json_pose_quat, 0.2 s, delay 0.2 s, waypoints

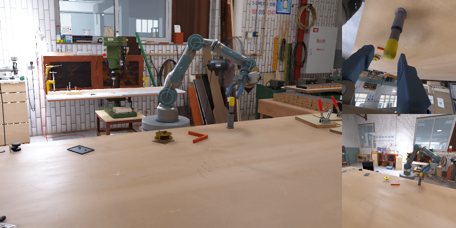R 388 320 207, 33 -56 -76, 87 50 1, 58. Base. Camera 2068 -882 534, -89 40 -22, 41 91 1
{"arm": {"position": [0.388, 0.320, 0.207], "rotation": [0.301, 0.473, 0.811, -0.167], "gripper": 0.058}, "base": [0.000, 0.000, 0.000]}

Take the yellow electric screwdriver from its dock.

{"arm": {"position": [0.388, 0.321, 0.197], "rotation": [0.299, 0.468, 0.814, -0.169]}}
